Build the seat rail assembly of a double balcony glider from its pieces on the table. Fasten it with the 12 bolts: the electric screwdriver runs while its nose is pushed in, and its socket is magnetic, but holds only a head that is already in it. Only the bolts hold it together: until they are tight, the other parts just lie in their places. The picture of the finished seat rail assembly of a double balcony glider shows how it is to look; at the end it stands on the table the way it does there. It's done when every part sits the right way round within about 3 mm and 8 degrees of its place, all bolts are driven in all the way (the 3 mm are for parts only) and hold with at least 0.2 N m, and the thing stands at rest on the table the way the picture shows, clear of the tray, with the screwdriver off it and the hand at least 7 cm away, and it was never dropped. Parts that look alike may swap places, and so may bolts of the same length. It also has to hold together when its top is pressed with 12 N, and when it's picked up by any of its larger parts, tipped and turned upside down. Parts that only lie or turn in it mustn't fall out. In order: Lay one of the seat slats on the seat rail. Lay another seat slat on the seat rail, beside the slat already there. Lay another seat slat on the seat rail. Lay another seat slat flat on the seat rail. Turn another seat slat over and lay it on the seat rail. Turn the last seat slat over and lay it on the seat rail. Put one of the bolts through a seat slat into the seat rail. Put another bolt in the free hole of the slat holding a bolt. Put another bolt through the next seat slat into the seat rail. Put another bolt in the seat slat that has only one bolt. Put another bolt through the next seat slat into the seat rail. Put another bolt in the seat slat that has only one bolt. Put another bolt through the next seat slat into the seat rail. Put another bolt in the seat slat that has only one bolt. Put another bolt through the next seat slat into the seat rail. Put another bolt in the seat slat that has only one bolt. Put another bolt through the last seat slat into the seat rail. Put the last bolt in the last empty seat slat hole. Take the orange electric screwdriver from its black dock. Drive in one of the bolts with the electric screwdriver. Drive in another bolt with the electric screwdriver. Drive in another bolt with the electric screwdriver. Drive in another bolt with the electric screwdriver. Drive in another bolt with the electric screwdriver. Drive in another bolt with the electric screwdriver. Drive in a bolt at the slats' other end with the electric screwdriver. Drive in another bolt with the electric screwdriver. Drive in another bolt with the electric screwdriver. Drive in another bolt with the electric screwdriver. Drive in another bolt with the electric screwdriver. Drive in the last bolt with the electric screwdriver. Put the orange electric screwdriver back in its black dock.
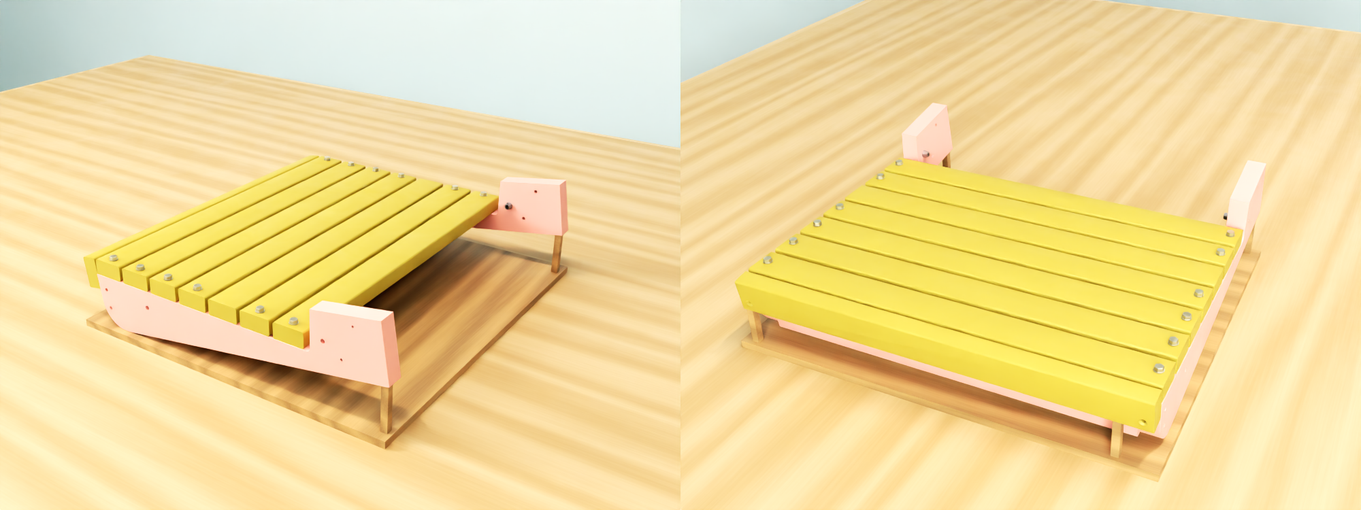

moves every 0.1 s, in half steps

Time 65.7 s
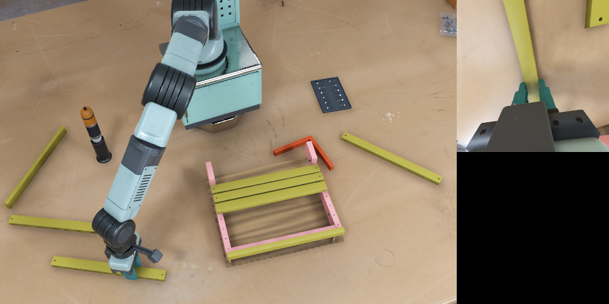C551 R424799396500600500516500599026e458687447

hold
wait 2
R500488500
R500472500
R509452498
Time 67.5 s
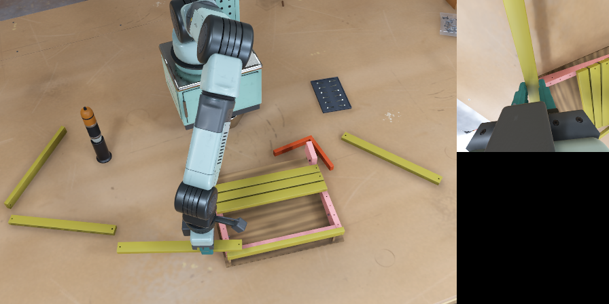C551 R476774402502600507501493600026e489664458

R595494531504492499500
R593494535506490501500
R591492539506490501500
R593494540506490501500
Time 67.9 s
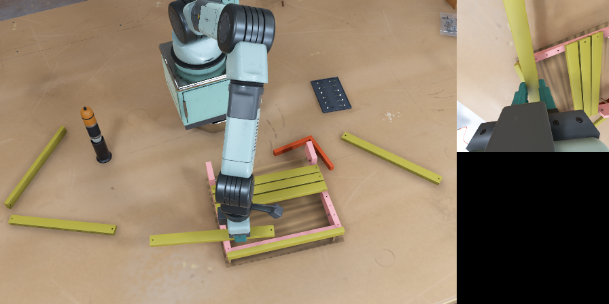C551 R496773410502599511494489599026e500661463

R592498543506492501500
R589502548506492501500
R593504556506490501500
R584506561505490503500
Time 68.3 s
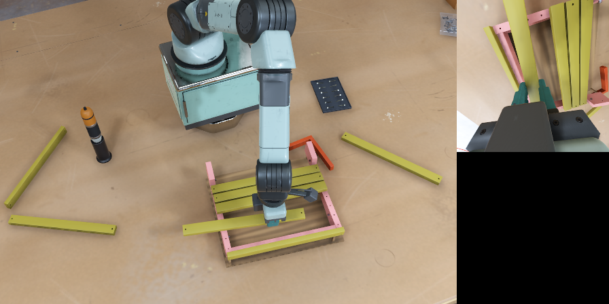C551 R516774421500599515487485598026e511660470

R577506566505490503500
R569510562504490502500
R560514554504492502500
R548518549504494502500
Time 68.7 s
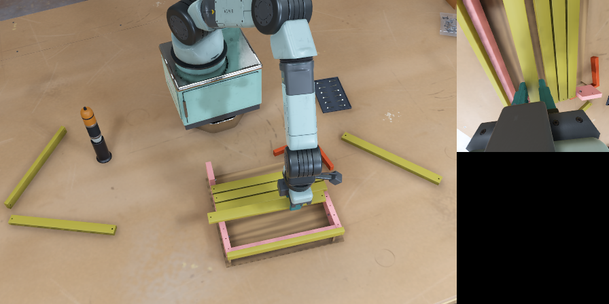C551 R530776433497598518481482597026e519659477

R537520542503494503500
R523518528
R514514517
R505508506
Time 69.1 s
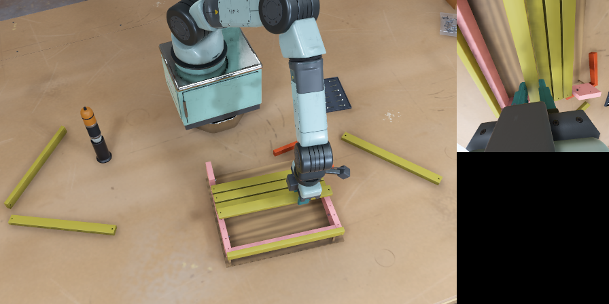C551 R534780439496598518479481596026e524661480

hold
hold
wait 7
R500502500
R498512501
